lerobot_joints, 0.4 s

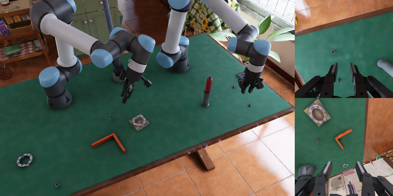R joints 36 12 89 87 118 -33, 471 -100 1039, 11 -49 -86, 94 -24 26, 58. L joints -31 10 110 120 90 -44, 570 568 904, 0 0 -100, -23 -97 0, 32. Camera 1264 -281 1825, -66 25 -71, 38 92 -4
{"right_j1.pos": 35.6, "right_j2.pos": 11.7, "right_j3.pos": 88.6, "right_j4.pos": 87.0, "right_j5.pos": 117.9, "right_j6.pos": -33.0, "right_grip.pos": 68, "left_j1.pos": -30.8, "left_j2.pos": 10.1, "left_j3.pos": 110.0, "left_j4.pos": 119.9, "left_j5.pos": 89.7, "left_j6.pos": -43.9, "left_grip.pos": 38}

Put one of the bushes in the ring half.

{"right_j1.pos": 43.3, "right_j2.pos": 14.1, "right_j3.pos": 91.4, "right_j4.pos": 94.5, "right_j5.pos": 125.6, "right_j6.pos": -40.8, "right_grip.pos": 61, "left_j1.pos": -34.5, "left_j2.pos": 17.5, "left_j3.pos": 111.1, "left_j4.pos": 128.9, "left_j5.pos": 89.9, "left_j6.pos": -49.2, "left_grip.pos": 31}
